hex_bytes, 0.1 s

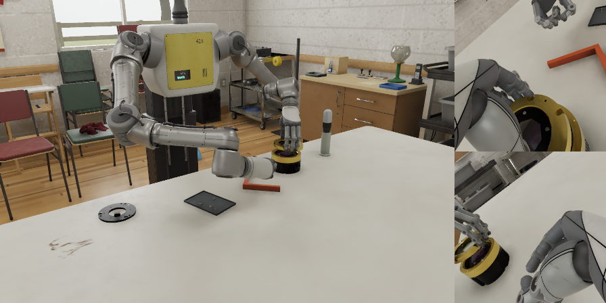R 105 482 1158, 3 43 90, 99 10 -8, 0, tips 18 40 123, 19 62 124, 7 47 80, -11 43 71. L 218 478 1371, -11 99 -4, -12 3 99, 104, tips 8 17 130, 26 -102 135, 7 -108 135, -11 -109 132. Base. Camera 583, -1 35 94, 100 2 0

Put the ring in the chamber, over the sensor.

800800800800800800FFF80080080080080080080080080080080080080D8018368008008001E2800800800800800800800800800800800800800800800
